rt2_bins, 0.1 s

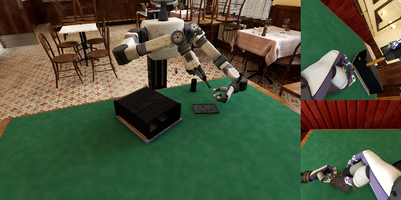R 612 7 1031, -5 59 -81, 94 -24 -23, 26, tips 14 22 124, 24 62 126, 6 64 126, -10 43 56, -22 42 51. L 604 101 877, -40 -92 -2, -89 39 24, 0, tips 18 -39 106, 20 -52 108, 7 -44 65, -10 -42 57, -21 -41 52. Base. Camera 1361 -492 1441, -80 22 -55, 29 96 -4

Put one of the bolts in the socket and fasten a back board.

0 128 128 128 128 128 128 226 128 128 128 128 128 128 128 128 128 128 128 128 128 128 128 128 127 132 121 131 132 255 128 128 128 128 128 128 128 128 128 128 128 128 128 128 128 128 128 128
